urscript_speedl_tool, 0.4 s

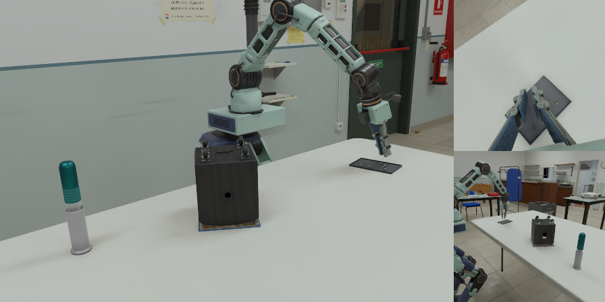R 529 402 1297, 33 94 10, 27 1 -96, 12. Base. Camera 1216, -1 28 96, 100 5 0

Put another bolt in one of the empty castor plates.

speedl(in_tool([-0.014, 0.003, 0.015, -0.01, 0.00, 0.02]), a=5)
rq_move(232)
set_base([0.000, 0.000, 0.000])
